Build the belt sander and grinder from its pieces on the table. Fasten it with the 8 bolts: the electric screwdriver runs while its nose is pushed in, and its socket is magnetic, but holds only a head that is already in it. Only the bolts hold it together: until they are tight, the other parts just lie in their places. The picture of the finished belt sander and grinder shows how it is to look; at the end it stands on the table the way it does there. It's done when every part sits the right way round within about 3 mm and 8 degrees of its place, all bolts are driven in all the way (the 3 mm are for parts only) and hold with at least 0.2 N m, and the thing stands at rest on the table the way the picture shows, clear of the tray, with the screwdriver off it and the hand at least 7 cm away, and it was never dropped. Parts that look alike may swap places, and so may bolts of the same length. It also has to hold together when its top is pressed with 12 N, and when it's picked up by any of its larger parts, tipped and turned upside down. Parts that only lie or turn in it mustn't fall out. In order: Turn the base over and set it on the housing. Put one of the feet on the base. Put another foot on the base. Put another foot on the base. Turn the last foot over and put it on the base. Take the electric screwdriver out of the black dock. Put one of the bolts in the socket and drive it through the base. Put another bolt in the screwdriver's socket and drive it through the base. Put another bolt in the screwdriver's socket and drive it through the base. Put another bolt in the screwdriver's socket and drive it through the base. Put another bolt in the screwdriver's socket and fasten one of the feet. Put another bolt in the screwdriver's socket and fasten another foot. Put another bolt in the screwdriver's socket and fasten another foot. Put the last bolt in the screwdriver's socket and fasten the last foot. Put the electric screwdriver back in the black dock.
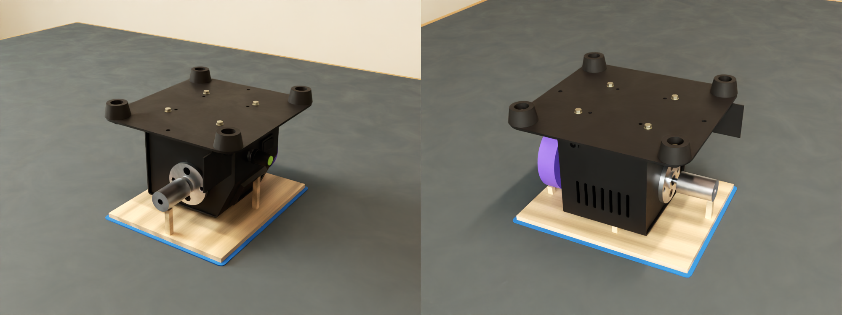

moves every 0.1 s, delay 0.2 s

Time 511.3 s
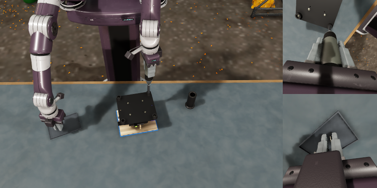C553 R405767407500600500401500515012e411656452 L510706439501600500468500595035e512590478

hold
hold
hold
hold
hold
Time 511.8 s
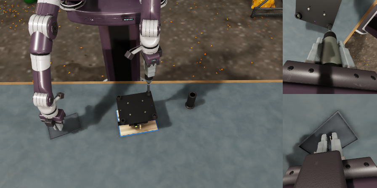C553 R405766407500600500401500515012e411656452 L510705439500600501468500595035e512590478

hold
hold
hold
hold
hold
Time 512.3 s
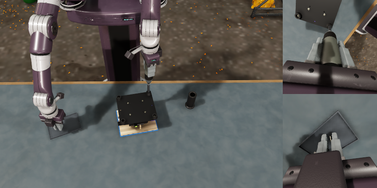C553 R405766407500600500401500515012e411656452 L510705439500600501468500595035e512590478

hold
hold
hold
hold
hold
hold
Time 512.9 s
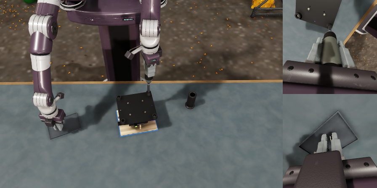C553 R405766407500600500401500515012e411656452 L510705439500600501468500595035e512590478

hold
hold
hold
hold
hold
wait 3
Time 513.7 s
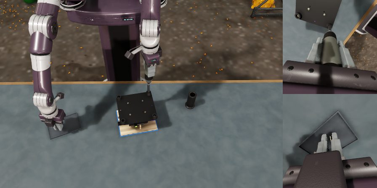C553 R405766407500600500401500515012e411656452 L510705439500600501468500595035e512590478

hold
hold
hold
hold
hold
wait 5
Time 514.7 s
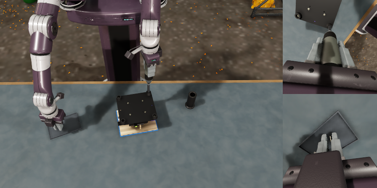C553 R405766407500600500401500515012e411656452 L510705439500600501468500595035e512590478

L500498502
L500496502
L500495502
L500496502501500500500
hold
